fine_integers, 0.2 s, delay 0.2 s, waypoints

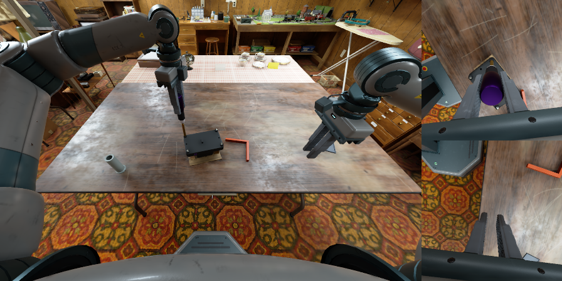R 403 -333 1009, -1 1 -100, 100 -1 -1, 19. L 589 122 1048, 0 1 -100, 96 -26 0, 34. Base. Head 0 50. Camera 131 -1 1392, 64 0 -77, 0 -100 0
40322,-33286,100877,-22202,-22087,11,1901,58918,12170,104759,-24901,-19004,-90,3438,0,0,0,-11,8714

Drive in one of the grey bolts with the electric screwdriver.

40365,-33233,100882,-22174,-22015,-96,1901,58934,12188,104276,-24952,-18977,-75,143,14,-71,8,-8,8728
